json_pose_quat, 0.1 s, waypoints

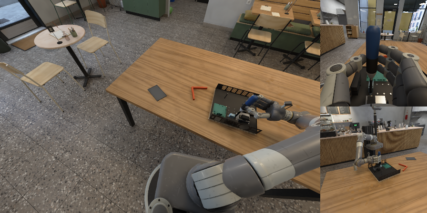R 531 -261 177, 18 98 -1, 98 -18 -2, 26, tips 0 -29 175, 30 20 177, 0 20 178, -30 20 178. Base. Head 12 56. Camera 10 171 782, 55 12 -83, 21 -98 0
{"arm": {"position": [0.531, -0.261, 0.177], "rotation": [0.455, -0.550, -0.449, -0.538], "gripper": 0.026, "thumb": [0.000, -0.029, 0.175], "index": [0.030, 0.020, 0.177], "middle": [0.000, 0.020, 0.178], "ring": [-0.030, 0.020, 0.178]}, "base": [0.000, 0.000, 0.000], "head": [0.209, 0.977]}

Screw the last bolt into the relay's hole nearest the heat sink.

{"arm": {"position": [0.531, -0.262, 0.177], "gripper": 0.012, "thumb": [0.000, -0.007, 0.166], "index": [0.030, 0.010, 0.174], "middle": [0.000, 0.005, 0.172], "ring": [-0.030, 0.007, 0.173]}, "head": [0.206, 0.977]}
